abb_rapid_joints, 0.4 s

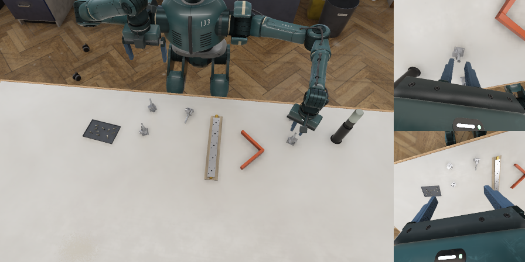R joints 128 26 -84 82 -57 115 -114, 402 -110 377, -1 0 -100, 0 100 0, 110. L joints 113 69 -115 81 98 -88 -19, 471 477 95, 0 -1 -100, -48 -88 0, 26. Torso joints 255. Base. Camera 1078 169 1035, -51 -9 -86, -12 99 -3
T_ROB_R: MoveAbsJ [127.7,25.8,-83.7,81.8,-56.8,115.2,-114.2], vmax, fine, tool0;
T_ROB_R: g_MoveTo 110.0;
T_ROB_L: MoveAbsJ [112.9,68.9,-115.2,81.1,98.4,-87.6,-18.5], vmax, fine, tool0;
T_ROB_L: g_MoveTo 25.8;
Set_torso [254.8];
Set_base [0.0,0.0,0.0];

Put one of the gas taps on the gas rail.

T_ROB_R: MoveAbsJ [127.9,25.6,-83.6,81.2,-56.7,115.5,-114.4], vmax, fine, tool0;
T_ROB_L: MoveAbsJ [112.4,68.5,-119.2,81.4,99.1,-82.9,-15.9], vmax, fine, tool0;
Set_torso [252.0];
